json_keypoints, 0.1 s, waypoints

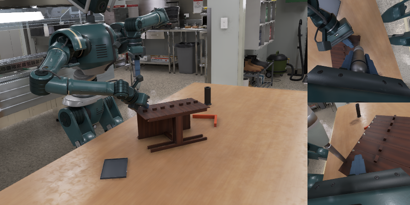R 417 -138 170, 1 82 -57, 100 -1 0, 0. L 373 -128 317, 1 0 -100, -72 70 -1, 34. Base. Camera 1140 -1267 595, -49 82 -29, 86 50 -5
{"right": {"points": [415.6, -236.2, 238.6, 406.8, -137.4, 170.3, 426.8, -137.6, 170.3]}, "left": {"points": [372.3, -128.0, 437.4, 353.8, -109.7, 317.2, 392.4, -146.9, 317.6]}, "base": [0.0, 0.0, 0.000]}

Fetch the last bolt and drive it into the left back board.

{"right": {"points": [416.1, -236.5, 237.5, 407.1, -138.1, 168.6, 427.4, -138.4, 168.5]}, "left": {"points": [372.5, -128.0, 433.3, 365.9, -121.8, 313.2, 380.2, -135.8, 313.4]}, "base": [0.0, -0.6, 0.000]}
